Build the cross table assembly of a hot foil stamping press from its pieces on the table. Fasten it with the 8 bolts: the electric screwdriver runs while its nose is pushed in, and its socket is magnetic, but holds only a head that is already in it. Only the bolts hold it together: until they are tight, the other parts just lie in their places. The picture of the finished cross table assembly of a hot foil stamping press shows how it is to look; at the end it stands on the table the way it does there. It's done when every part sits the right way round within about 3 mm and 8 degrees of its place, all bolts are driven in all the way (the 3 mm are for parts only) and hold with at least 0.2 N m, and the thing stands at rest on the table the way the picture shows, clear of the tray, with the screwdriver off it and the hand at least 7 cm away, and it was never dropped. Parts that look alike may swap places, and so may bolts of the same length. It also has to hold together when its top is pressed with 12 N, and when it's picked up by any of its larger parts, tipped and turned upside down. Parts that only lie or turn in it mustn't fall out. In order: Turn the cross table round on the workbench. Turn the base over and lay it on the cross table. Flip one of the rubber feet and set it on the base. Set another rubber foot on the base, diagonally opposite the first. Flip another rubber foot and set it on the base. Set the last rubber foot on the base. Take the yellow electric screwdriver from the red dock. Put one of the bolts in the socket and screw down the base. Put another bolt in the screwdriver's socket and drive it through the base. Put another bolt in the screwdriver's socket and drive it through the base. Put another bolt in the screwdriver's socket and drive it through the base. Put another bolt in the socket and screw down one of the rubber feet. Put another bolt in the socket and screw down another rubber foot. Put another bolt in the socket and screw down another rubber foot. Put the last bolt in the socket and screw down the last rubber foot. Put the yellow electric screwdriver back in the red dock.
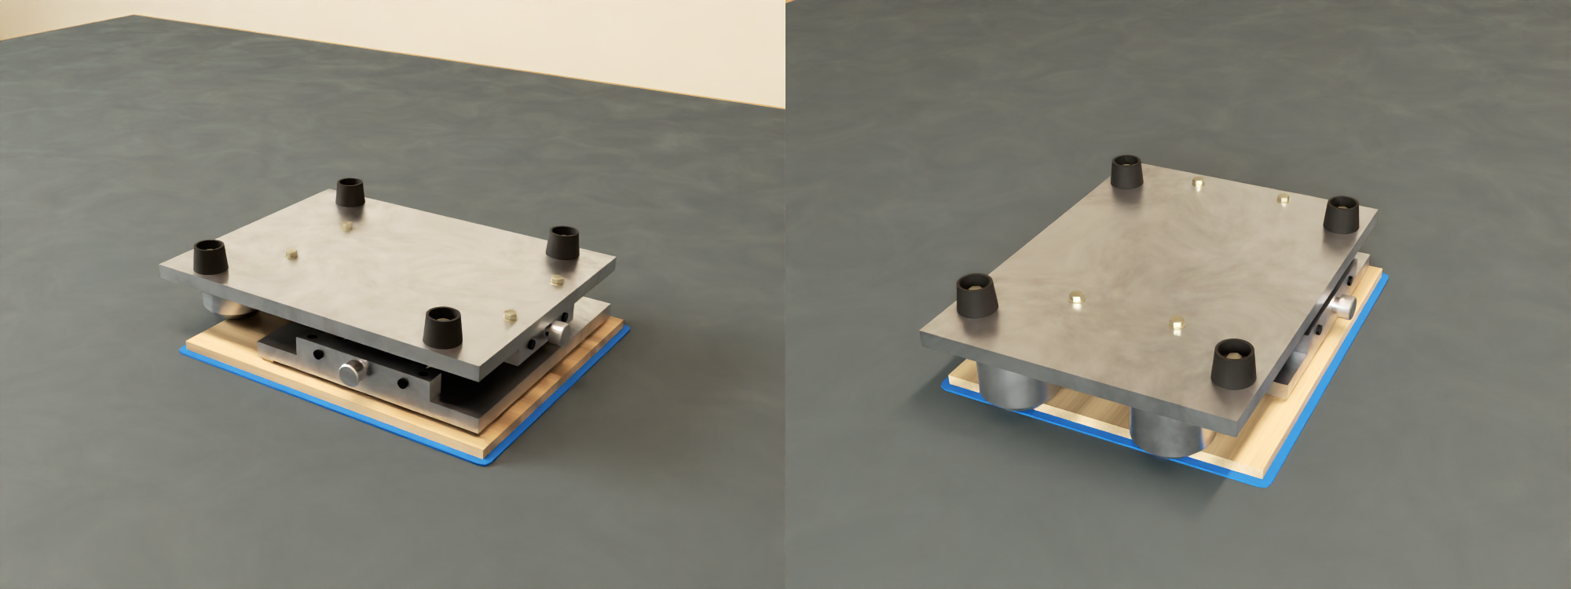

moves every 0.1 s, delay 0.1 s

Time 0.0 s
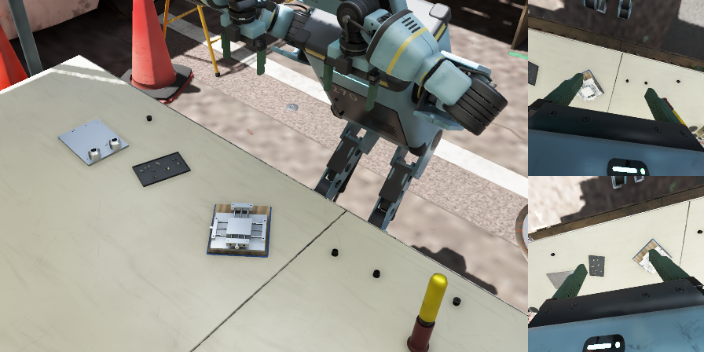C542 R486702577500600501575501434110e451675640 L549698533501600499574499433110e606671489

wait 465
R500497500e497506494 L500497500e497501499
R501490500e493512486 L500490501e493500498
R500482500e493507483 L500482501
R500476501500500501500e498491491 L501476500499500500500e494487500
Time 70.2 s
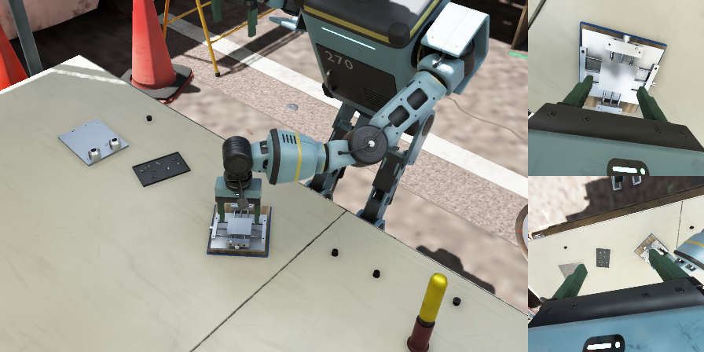C542 R480678582500600501575500434110e446659641 L484776506499600500400499507078e560723520

L499507499
L500504499
hold
hold
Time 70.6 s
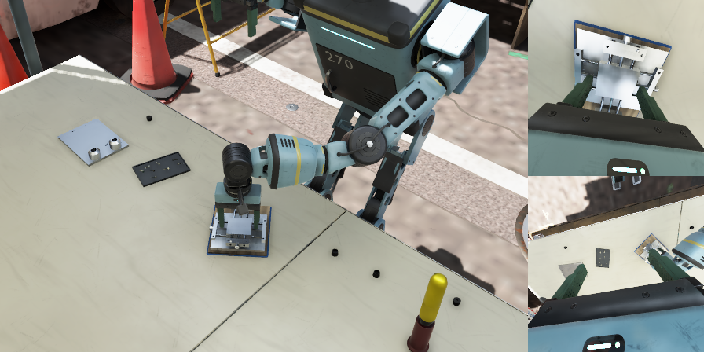C542 R480678582500600501575500434110e446659641 L484780506499600500400499507078e559724521

L500500500500500500460
L500500500501500500460
L500500500501500500460
L499499500500500500460
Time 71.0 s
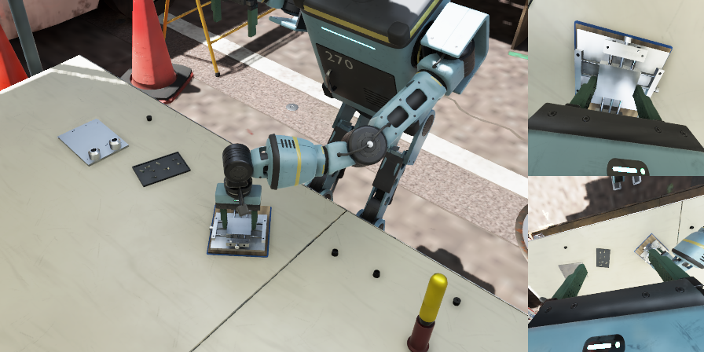C542 R480678582500600501575500434110e446659641 L484780506499600501400499507063e560724521

L499499500500500500490
L499499500500500500490
L500499500500500500490
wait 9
L500497500
L500493500
L500488500
L501483501500502500500
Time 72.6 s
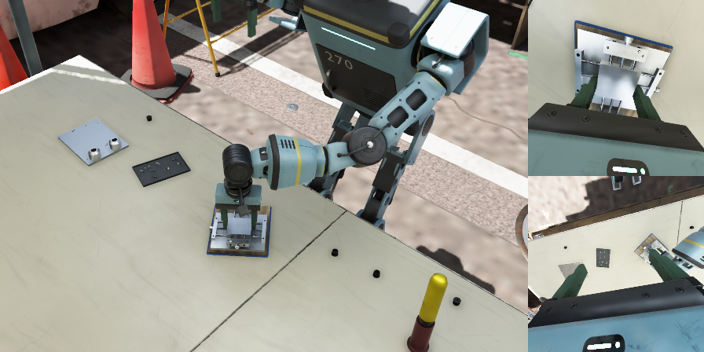C542 R480678582500600501575500434110e446659641 L484780506499600501400499507063e560724521

L501482502500509500500
L500486503500516500500
L499491504500525501500
L500496505500531501500
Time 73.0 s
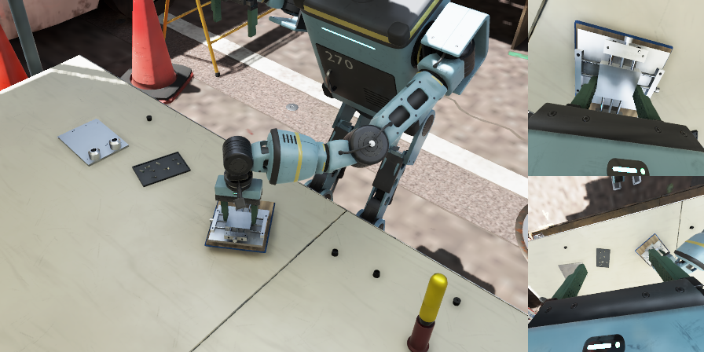C542 R480678582500600501575500434110e446659641 L484774506499600501402499519063e560722519

L501497505500534501500
L501497505500534500500
L501497505500534500500
L501497505500535501500
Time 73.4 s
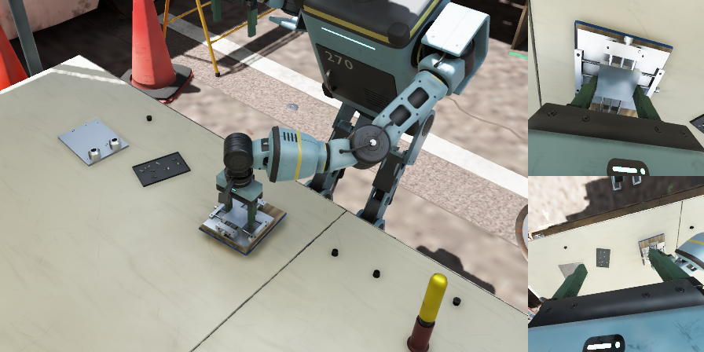C542 R480678582500600501575500434110e446659641 L484774509499600501423499563063e561721517

L501497505500534501500
L500496505500534500500
L501497505500534500500
L501497506500535500500
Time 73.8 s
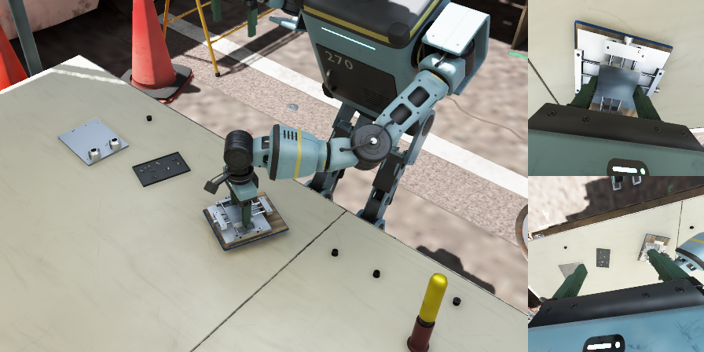C542 R480678582500600501575500434110e446659641 L484773511499600501465498594063e561720516

L501498505500535501500e501501498
L500497506500535501500
L501498506500534500500
L500497506500534500500
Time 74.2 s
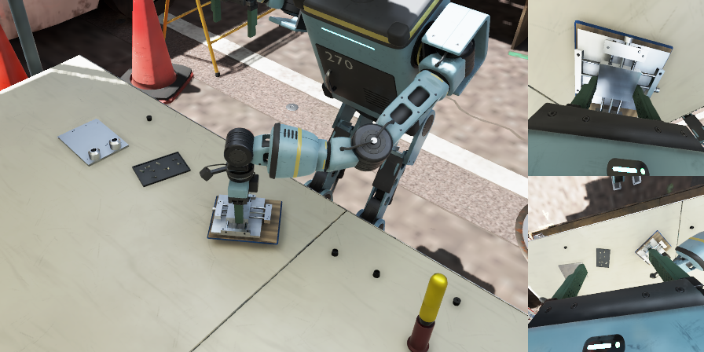C542 R480678582500600501575500434110e446659641 L484774514500600502523499597063e562720515

L500499505500532500500
L500501504500527500500
L500505502500518500500
L500507501500509500500
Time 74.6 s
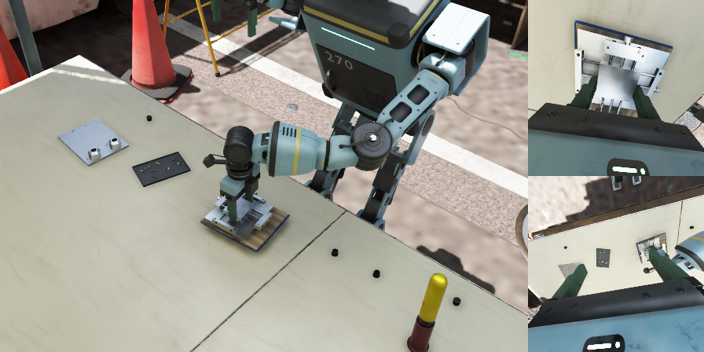C542 R480678582500600501575500434110e446659641 L484775516500600501563499578063e562719514

L500509501500504500500
L500508501
L500505500
L501502500
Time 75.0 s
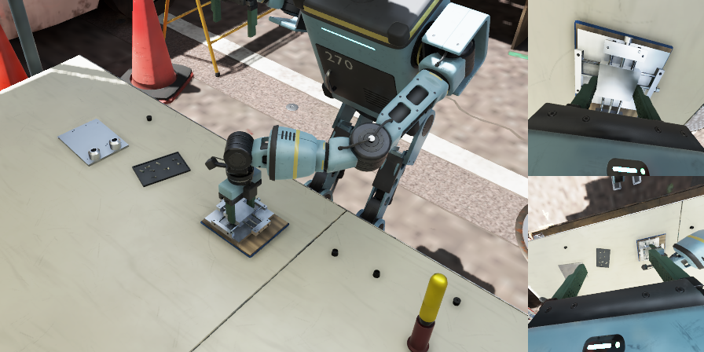C542 R480678582500600501575500434110e446659641 L484779516500600501567499574063e562720515

L501500500
L501500500
hold
hold
hold
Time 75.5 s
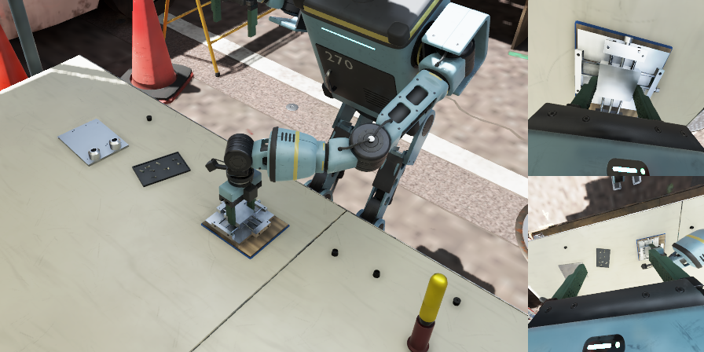C542 R480678582500600501575500434110e446659641 L484780516500600501567499574063e562721516

hold
hold
hold
hold
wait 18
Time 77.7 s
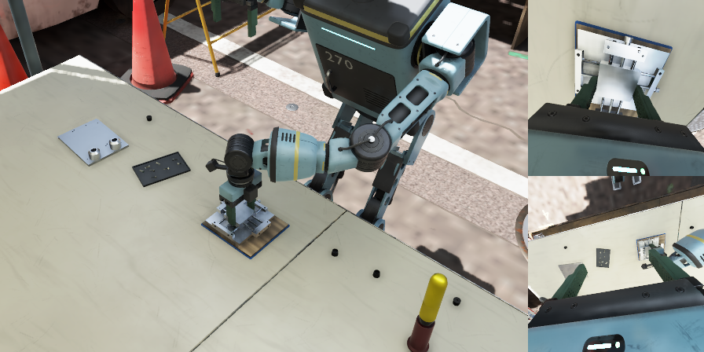C542 R480678582500600501575500434110e446659641 L484780516500600501567499574063e562721515

hold
hold
hold
hold
hold
hold
hold
hold
hold
hold
hold
hold
hold
hold
hold
hold
hold
hold
hold
L500499500
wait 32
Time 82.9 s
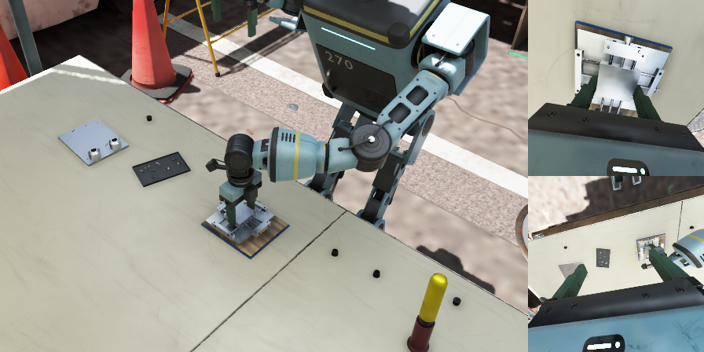C542 R480678582500600501575500434110e446659641 L484780516500600501567499574063e562721515

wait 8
L500501500500500500515
hold
hold
hold
hold
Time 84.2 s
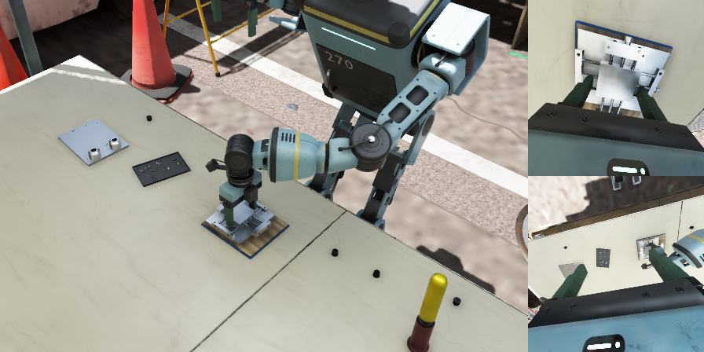C542 R480678582500600501575500434110e446659641 L484780516500600501567499574078e562721516

L500499500
L500495500
L501486499
L503478498500499501460
L509475494499496503460
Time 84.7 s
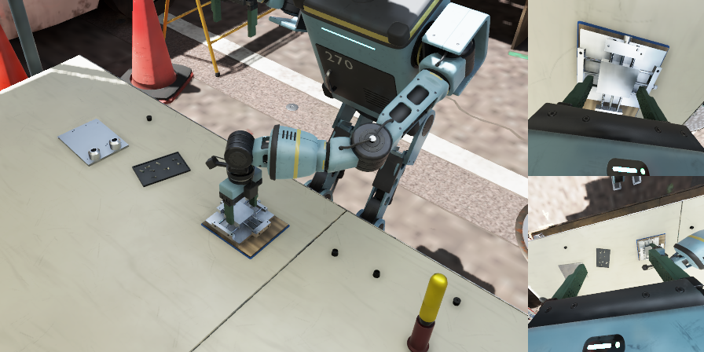C542 R480678582500600501575500434110e446659641 L485776516500600501567499575077e562720515

L517477490499492504466
L527481484500488507500
L536485479500484510500e551513470
L542489475500482512500
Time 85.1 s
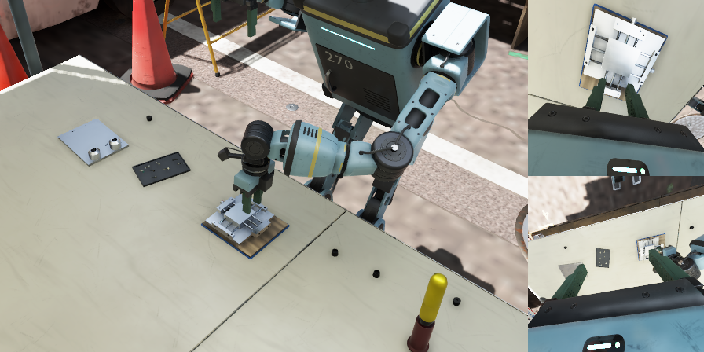C542 R480678582500600500575500434110e446659641 L493767510491600499555505583036e572719506

L543490475501481512500
L542490474502481512500
L542490473502481513500
L542490474503481513500
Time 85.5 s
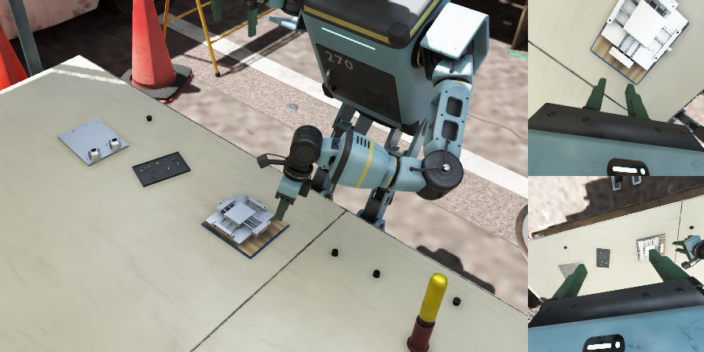C542 R480678582500600500575500434110e446659641 L512762500473596495528512595036e599725495

L543490475504482513500
L542490476505483513500
L543489476506483513500
L539488477506484512500
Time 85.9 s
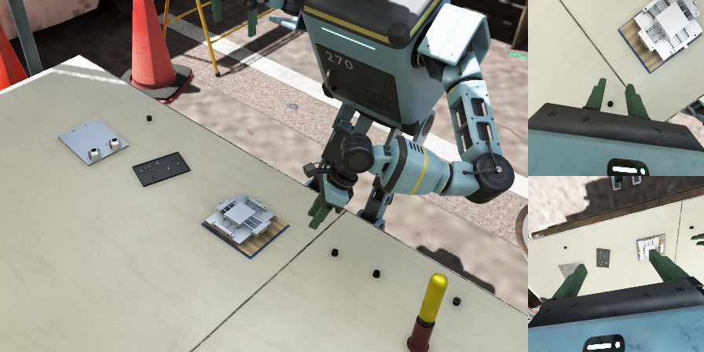C542 R480678582500600500575500434110e446659641 L531757489456589491499509600036e627725494

L535489479505486511500
L526492484504489509500
L517496490503493506500
L509499495502497503500
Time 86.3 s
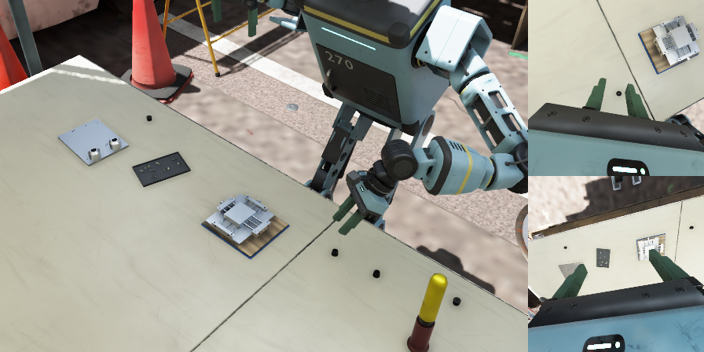C542 R481678582500600500575500434110e446659641 L545753481444582488479500598036e651719498

L503500497
L500500499
hold
hold
hold
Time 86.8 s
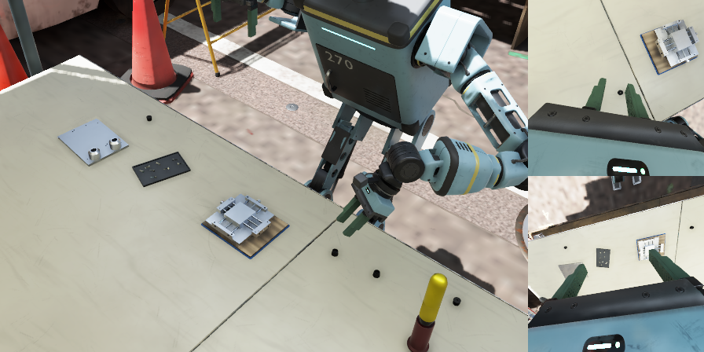C542 R480678582500600501575500434110e446659641 L546753480444582488478500598036e653718498

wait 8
R499500499500501500500
R496500495498504499500
R491501489496509498500e498508498
R484502482495515496500
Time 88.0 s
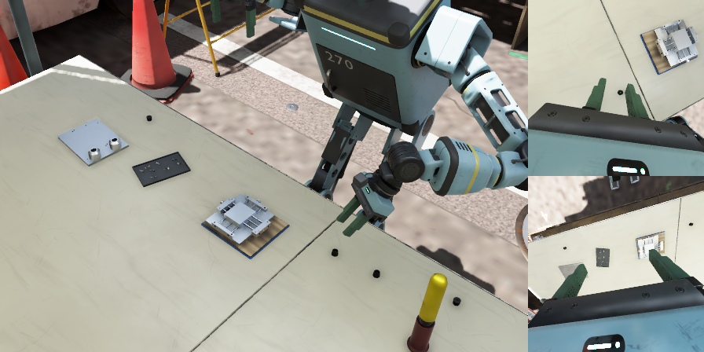C542 R479678581501600499572498431110e446659641 L546753480444582488478500598036e652718498

R476504476494521495500e495517494
R468505472492526494500e494521494
R459510470491532492500e493526495
R450515470492538491500e494529495
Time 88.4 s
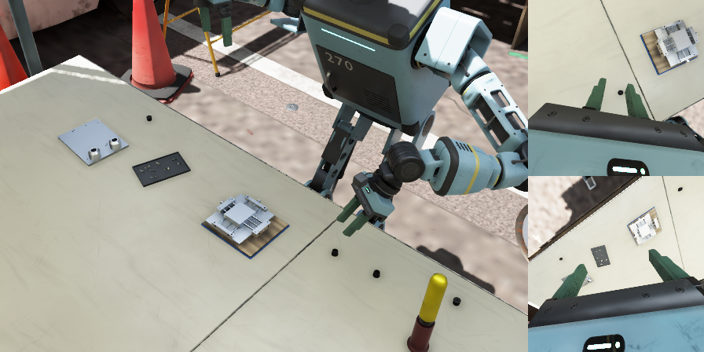C542 R468680570507599487544486411110e444666638 L546753480444582488478499598036e652719498

R441521472493542490500e495531496 Le500499501
R433532477495546489500e495536496
R428536484496549490500e497533500
R424555495501551489500e497540500
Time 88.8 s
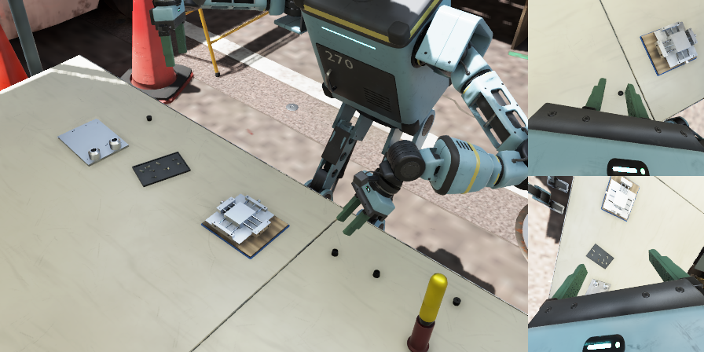C542 R443690558510596473480476405110e442679636 L546752480444582488478500598036e653718498

R422561505502552490500e499539502
R426567517505551491500e501538504
R433572528507549492500e502535506
R442577537509546493500e504535507
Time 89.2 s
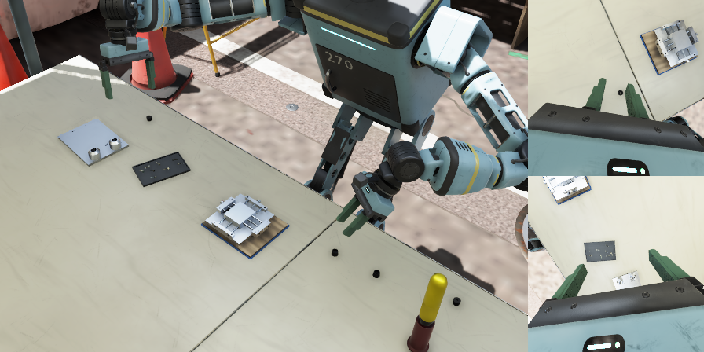C542 R410717561504596474417489446110e442695636 L546753480444582488478500598036e652719498

R452573544510542495500e505531508
R461571548511538496500
R471563547511533497500e504524509
R480552544510527498500
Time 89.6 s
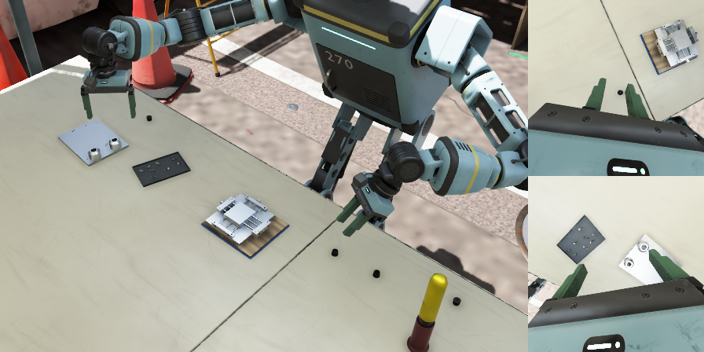C542 R391748579501599488400501502110e443708640 L546753480444582488478499598036e652718498

R487542536509520499500e504518505
R491528527506514500500
R497517515504508500500
R499505506
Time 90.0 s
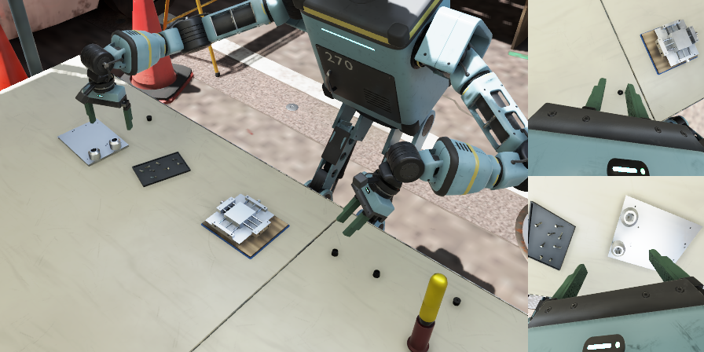C542 R385764593501600499404501529110e445715642 L546753480444582488478500598036e652719498

hold
R500500500500500500500
hold
hold
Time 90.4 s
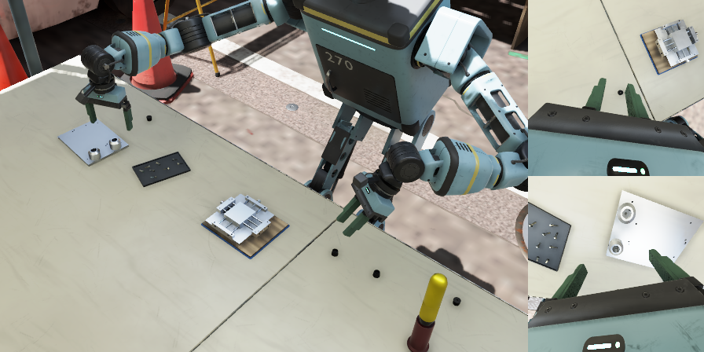C542 R385765594501600499405501530110e445716643 L546753480444582488478500598036e652719498

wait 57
R500501500500500500460
R500504500500500500460
R500510499500500500460
R499517499500500500460
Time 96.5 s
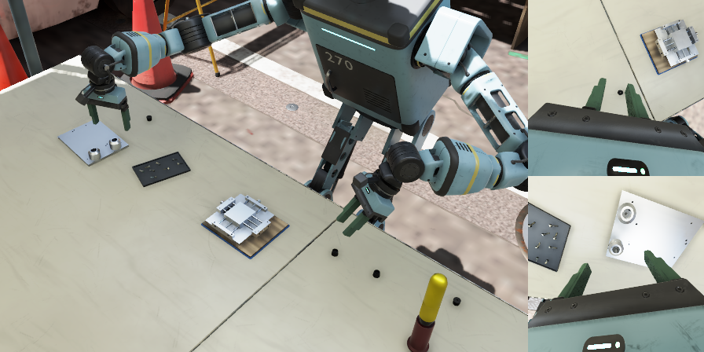C542 R385766594501600499405501530087e445716643 L546753480444582488478500598036e652719498

R499521499
R500522500
R500522500
R500524500
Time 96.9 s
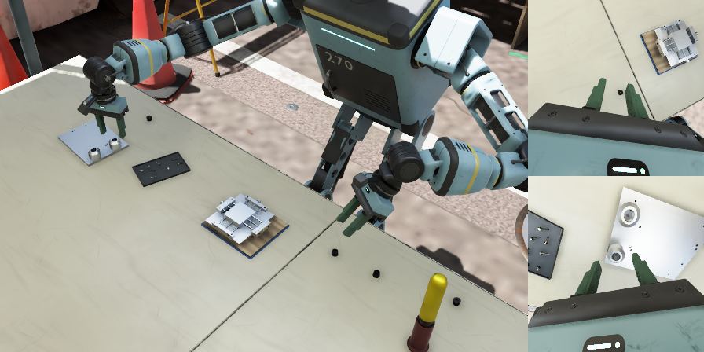C542 R385774594501600499405501530054e446718641 L546753480444582488478500598036e652719498

R500522501501500501500
R500517500
R500511499
R500506499
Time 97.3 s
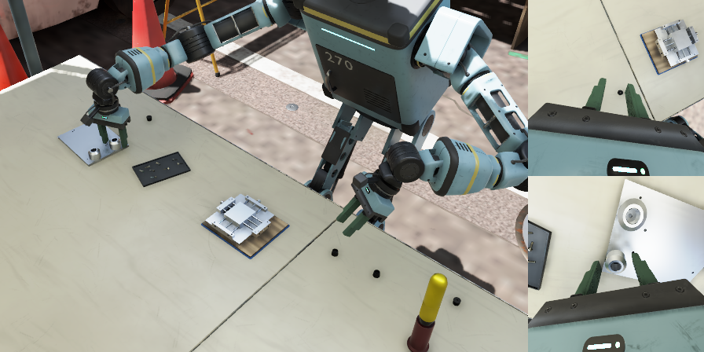C542 R385783594500600500405500530054e447721639 L546753480444582488478500598036e652719498

R500503500
hold
hold
R500500500500500500460
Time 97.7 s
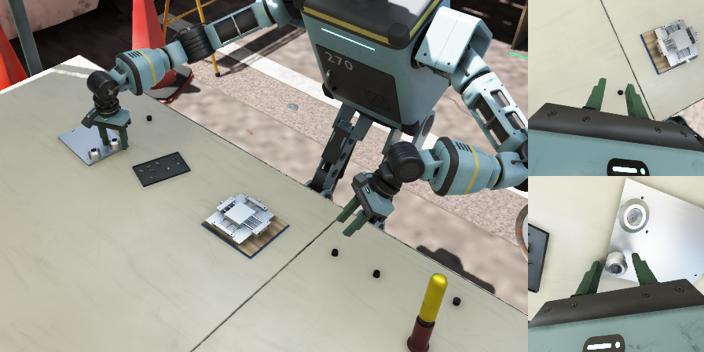C542 R385784594500600500405500530054e448721638 L546753480444582488478500598036e652719498

R500500500500500500460
R500500500500500500460
R500500500499500500464
hold
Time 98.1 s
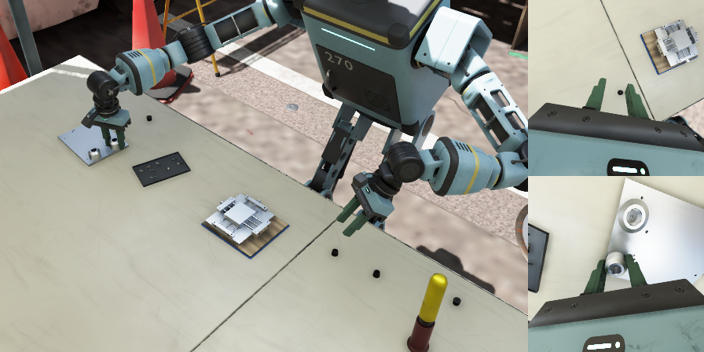C542 R385784594500600500405500530035e448721639 L546753480444582488478500598036e652719498

R500500500500500500500
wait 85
R500497500
R499494500
R499488500
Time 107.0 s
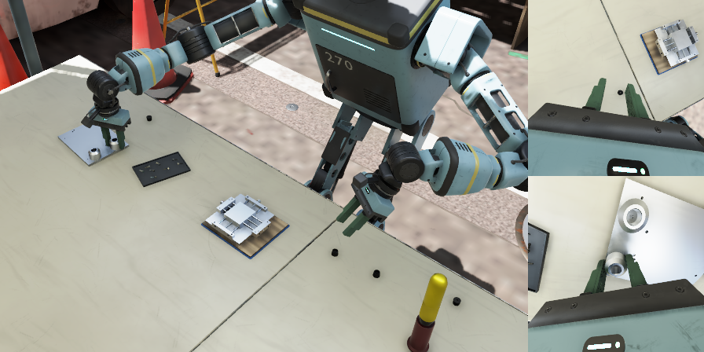C542 R385784594501600500405501530035e448721639 L546753480444582488478499598036e652719498

R499481499
R501474499
R505471498e499498508
R512473495500499500500
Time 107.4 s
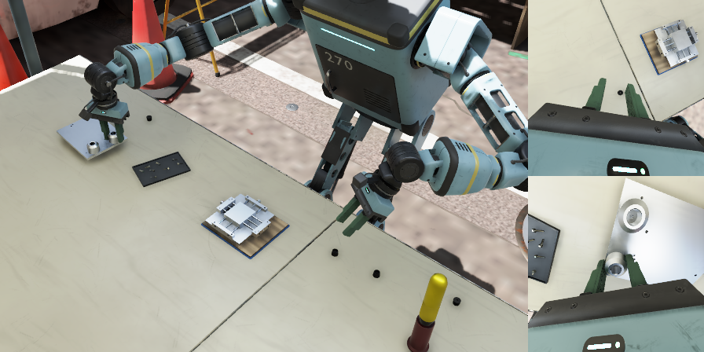C542 R386774593501600499405501530035e447719641 L546753480444582488478500598036e652719498

R520479491499498498500
R529483488498498496500
R536485485497498495500
R541485483496497495500
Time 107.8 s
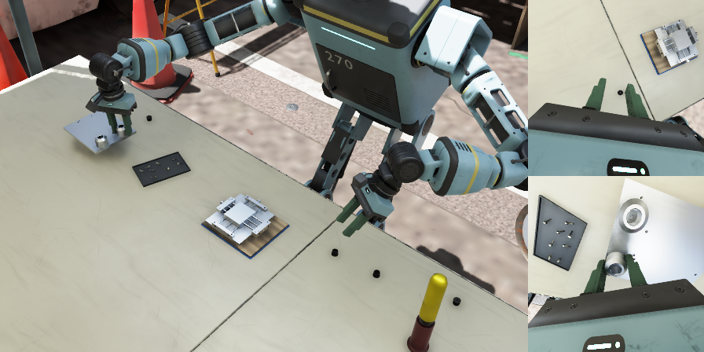C542 R396768589507600497404508528035e447721644 L546753480444582488478499598036e652718498

R544484482496497494500e501506511
R545483482497497494500e498497513
R546482483497497494500e495490514
R545482483496497494500e496489511
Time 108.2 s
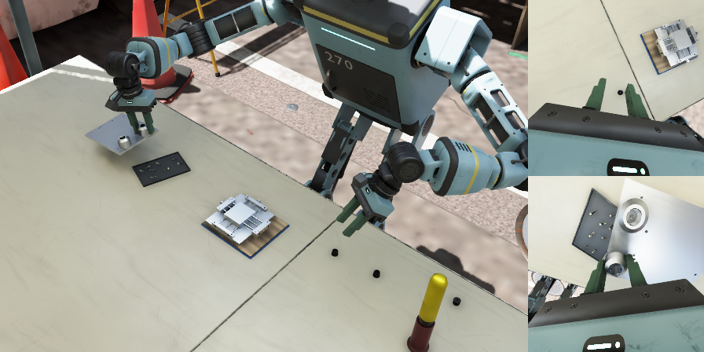C542 R417761581519598491405520523035e447722651 L546753480444582488478500598036e652719498

R544484482497497494500e497492505
R544485482497497494500
R544486483497497494500e499500500
R544484484497497494500e498495499
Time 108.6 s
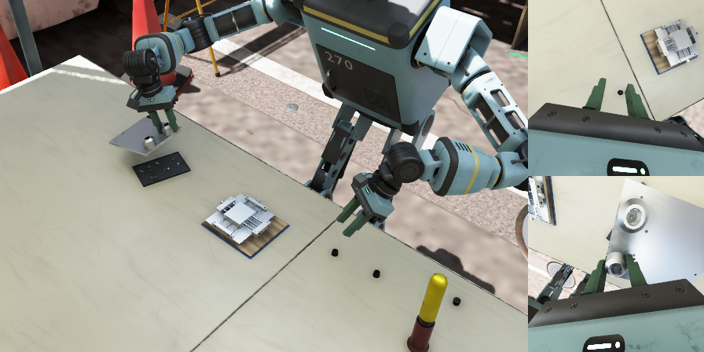C542 R434755575528595488406530518035e446720652 L546753480444582488478499598036e652719498

R542483484497497493500
R542484483497497493500 L500498503499503500500
R544488483497497494500 L499496506498507499500
R544488483497497494500 L496489512495514499500
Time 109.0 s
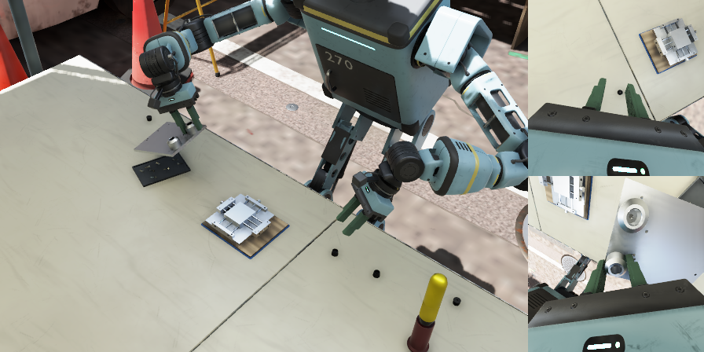C542 R452750568539591486410541513035e446720650 L545752481444582489481501598036e652719498

R543486483497497493500 L494484518492522499500
R542485482497497493500 L492479523490530500500
R542485483497497494500 L491475526489535500500
R542485483497497494500 L490473528488537501500
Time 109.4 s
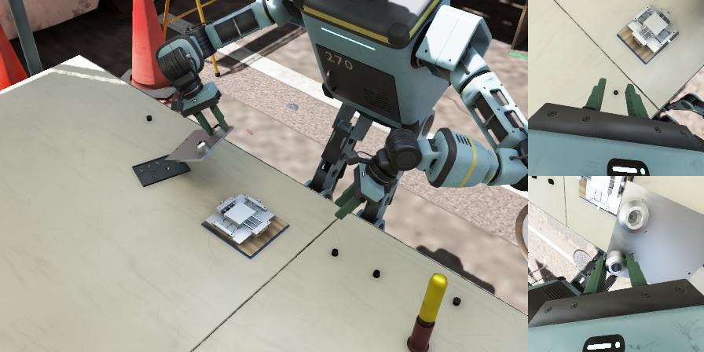C542 R474744560551585484415552506035e449725641 L542743491442582501524515596036e649716496

R541485483497497494500 L490474529487537503500
R541484484498497493500 L490474530487537505500
R542484484498497493500 L492473531488537506500
R543485483497497493500 L492473531488537508500
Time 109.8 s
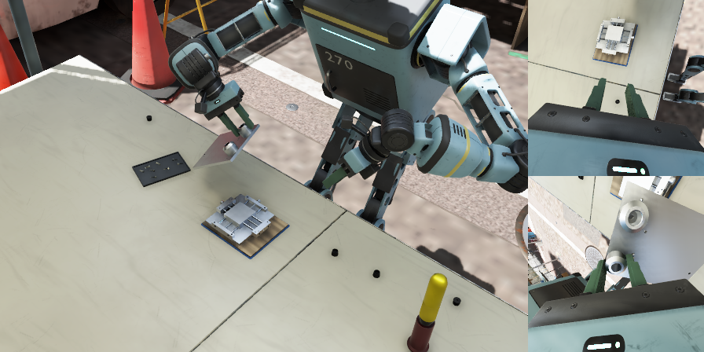C542 R490738554560579484420561502035e451727635 L538733502443580515564532570036e644715493

R544485482497497493500 L492474531488536510500
R543485483498498493500 L492474530488536511500
R541485484498498493500 L493474529488535512500
R537486485498497494500 L493478528489531512500
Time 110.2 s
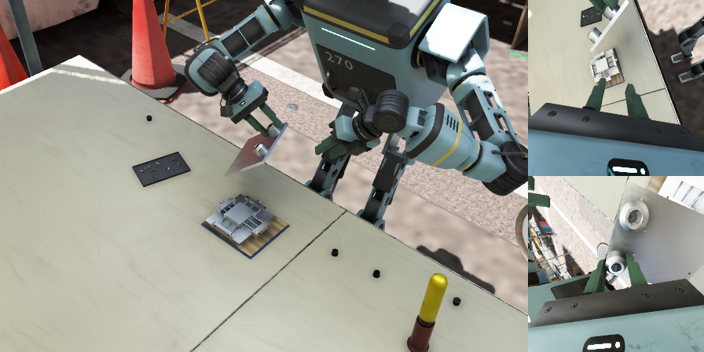C542 R508733547569571484428569497035e456729624 L534722515444577532583552521036e635715491

R535487487498497495500 L492485526491526511500
R526490490499499496500 L489497522494518508500
R518493493499499497500 L487507520497511505500
R508496497 L486514517498505502500
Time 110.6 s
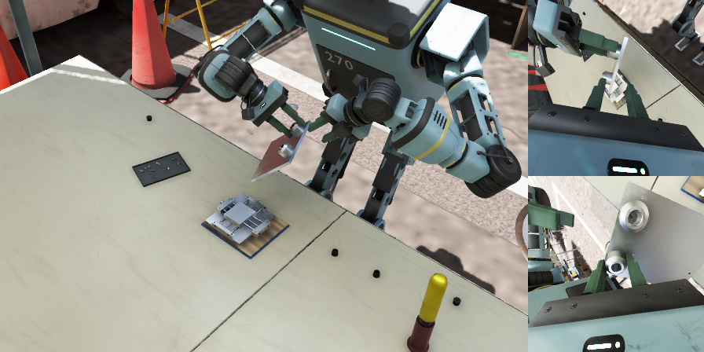C542 R522728542575565485434575494035e461731615 L530718526446573541576563486036e627716490

L487515512
R500498500 L490513508500500500500
L494509503
L497505501
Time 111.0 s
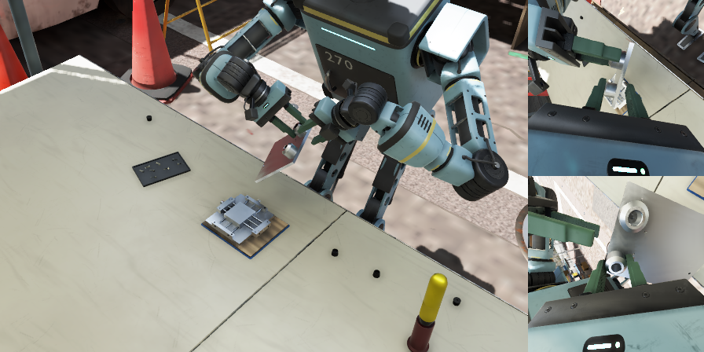C542 R523728541575564485434575493035e462731614 L525724531447573542575564484036e621721491

hold
hold
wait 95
L500501501
L500503501500501499500
